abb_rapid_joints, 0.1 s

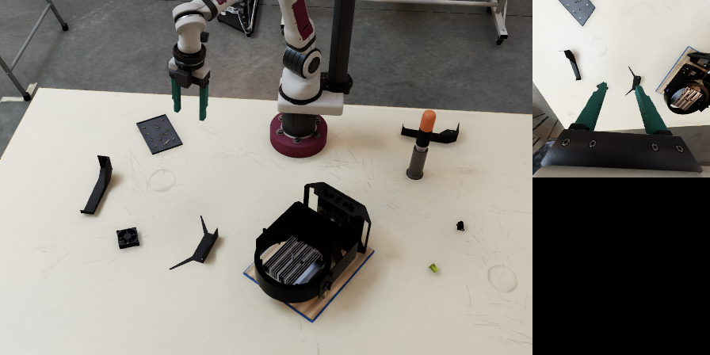R joints 38 10 87 -33 96 -51, 286 -245 338, 1 -9 -100, 28 96 -8, 53. Camera 1338 30 1267, -68 -6 -73, -9 100 0
MoveAbsJ [38.3,9.5,86.8,-32.7,95.9,-50.6], vmax, fine, tool0;
g_MoveTo 52.8;

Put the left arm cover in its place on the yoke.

MoveAbsJ [41.7,10.5,93.2,-30.6,82.2,-35.8], vmax, fine, tool0;
g_MoveTo 20.0;
